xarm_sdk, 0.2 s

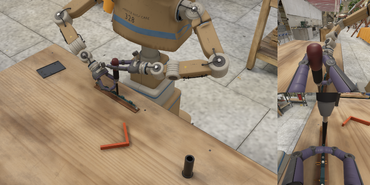R 378 16 55, 12 86 -50, 99 -14 0, 0, tips 0 -6 130, 0 4 130. L 365 24 228, 14 -99 -10, -99 -14 2, 10, tips 0 -9 149, 0 -36 157. Base. Camera 1352 844 1178, -61 -42 -67, -56 83 -1
right.set_servo_cartesian([378.5, 16.4, 55.0, 179.9, -59.8, 82.0])
right.set_gripper_position(0)
right.move_thumb(0.0, -5.8, 129.6)
right.move_index(0.0, 4.3, 129.9)
left.set_servo_cartesian([364.8, 24.3, 227.8, 171.3, -84.3, -73.3])
left.set_gripper_position(69)
left.move_thumb(0.0, -9.4, 149.5)
left.move_index(0.0, -36.3, 157.1)
base.move(0.0, 0.0, 0.0)

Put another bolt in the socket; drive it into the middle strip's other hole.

right.set_servo_cartesian([378.6, 16.4, 55.0, 179.9, -59.7, 82.0])
right.move_thumb(0.0, -3.8, 128.5)
right.move_index(0.0, 0.4, 127.7)
left.set_servo_cartesian([364.1, 24.7, 227.6, 172.3, -84.2, -74.2])
left.set_gripper_position(0)
left.move_thumb(10.0, -57.6, 108.4)
left.move_index(-10.0, 23.7, 141.0)
